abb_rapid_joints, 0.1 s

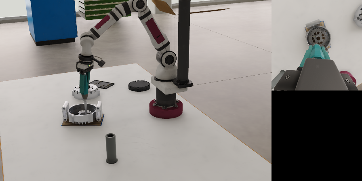R joints 3 22 106 -23 54 34, 404 -49 931, 11 -11 -99, -73 -68 0, 31. Camera 748 1583 1561, -32 -87 -36, -93 36 -2
MoveAbsJ [3.4,21.7,105.8,-22.6,54.0,34.4], vmax, fine, tool0;
g_MoveTo 30.9;

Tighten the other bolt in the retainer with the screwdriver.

MoveAbsJ [3.4,21.8,106.0,-22.4,53.5,34.4], vmax, fine, tool0;
g_MoveTo 0.0;
